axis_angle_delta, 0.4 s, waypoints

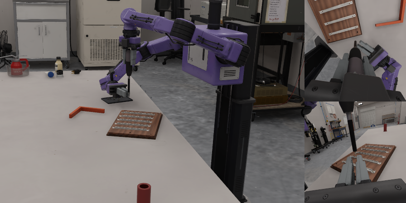R 460 -110 91, -17 99 -1, 99 17 2, 11. L 457 -78 259, 0 0 -100, 58 -82 0, 32. Base. Camera 1130 1771 667, -38 -88 -29, -92 39 4

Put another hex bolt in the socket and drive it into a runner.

right position: -0.3 -3.2 -0.6; rotation: -0.12 -0.99 0.10 31.8
left position: 4.6 5.2 -3.5; rotation: 0.27 -0.87 -0.42 0.3; gripper: 2.2
base: 0.0 0.0 0.0
